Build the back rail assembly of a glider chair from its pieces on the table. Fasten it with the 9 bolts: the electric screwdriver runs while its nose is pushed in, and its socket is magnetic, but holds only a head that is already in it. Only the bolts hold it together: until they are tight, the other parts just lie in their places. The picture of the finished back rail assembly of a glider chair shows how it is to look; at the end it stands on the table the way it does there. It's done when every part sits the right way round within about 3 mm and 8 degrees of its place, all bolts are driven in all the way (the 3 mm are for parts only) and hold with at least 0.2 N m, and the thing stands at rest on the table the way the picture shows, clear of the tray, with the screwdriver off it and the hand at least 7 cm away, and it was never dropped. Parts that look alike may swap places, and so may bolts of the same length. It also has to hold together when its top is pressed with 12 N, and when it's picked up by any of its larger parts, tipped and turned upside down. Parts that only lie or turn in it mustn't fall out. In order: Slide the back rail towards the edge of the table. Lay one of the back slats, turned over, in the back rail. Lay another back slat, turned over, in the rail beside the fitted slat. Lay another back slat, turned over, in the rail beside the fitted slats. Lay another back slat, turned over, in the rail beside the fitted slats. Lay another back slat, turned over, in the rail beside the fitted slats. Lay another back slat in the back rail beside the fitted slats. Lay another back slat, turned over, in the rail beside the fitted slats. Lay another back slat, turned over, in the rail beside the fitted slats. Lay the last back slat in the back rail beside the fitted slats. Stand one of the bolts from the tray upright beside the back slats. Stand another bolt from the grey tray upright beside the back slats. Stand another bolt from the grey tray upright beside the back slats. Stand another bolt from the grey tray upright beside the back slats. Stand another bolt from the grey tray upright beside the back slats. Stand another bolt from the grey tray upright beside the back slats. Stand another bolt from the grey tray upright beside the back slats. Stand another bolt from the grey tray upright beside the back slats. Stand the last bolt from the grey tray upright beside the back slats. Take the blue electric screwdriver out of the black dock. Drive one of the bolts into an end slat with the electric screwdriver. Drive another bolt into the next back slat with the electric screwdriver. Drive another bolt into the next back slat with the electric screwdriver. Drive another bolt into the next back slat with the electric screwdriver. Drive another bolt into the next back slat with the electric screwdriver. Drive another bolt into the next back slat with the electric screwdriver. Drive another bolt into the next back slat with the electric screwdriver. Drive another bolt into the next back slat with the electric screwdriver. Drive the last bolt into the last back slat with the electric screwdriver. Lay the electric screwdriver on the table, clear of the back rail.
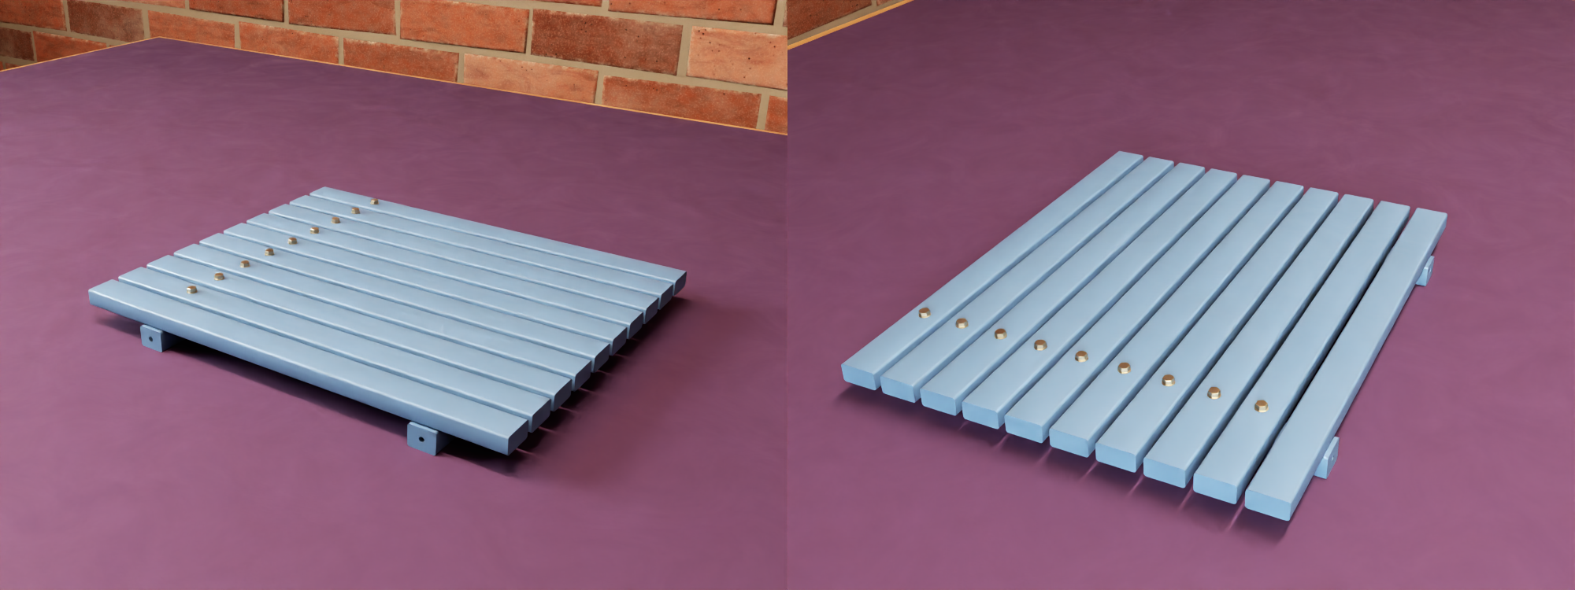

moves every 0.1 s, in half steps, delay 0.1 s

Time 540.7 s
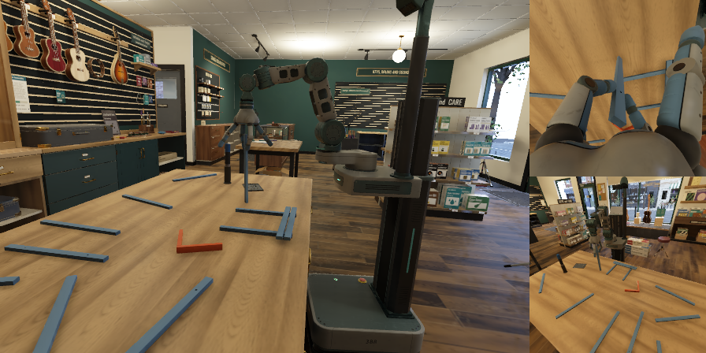C512 R481531557500600500519500402017t500484658i617500645m500521657r388500648e552450562

R500498500500586500500
R500500500500548500500
Rm500495498
hold
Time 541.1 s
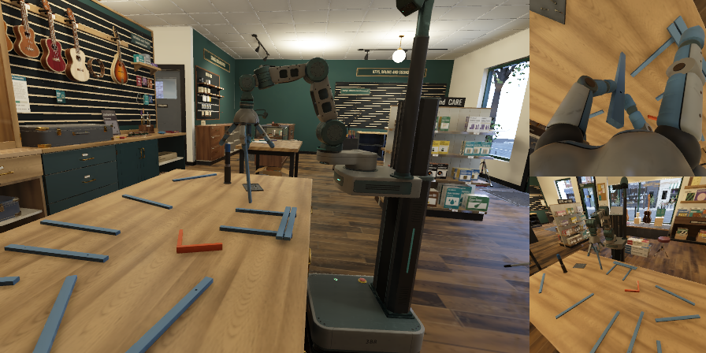C512 R481531557499600500479500402018t500484658i617500645m500521657r388500648e552451560

hold
hold
R500500500500502500500
R500500500500530500500
